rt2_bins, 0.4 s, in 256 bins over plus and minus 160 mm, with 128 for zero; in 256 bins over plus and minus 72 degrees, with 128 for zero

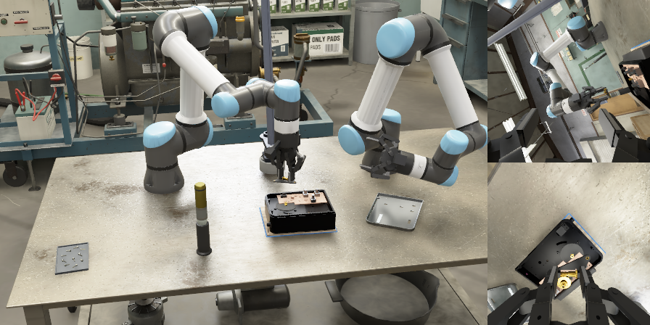R 420 -31 187, -1 -1 -100, -73 -69 1, 32. L 354 253 205, -25 -93 27, 43 -35 -83, 85. Camera 2127 -376 1045, -90 11 -43, 14 99 -3

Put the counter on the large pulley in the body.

0 129 128 80 128 128 128 194 128 128 128 128 128 128 0
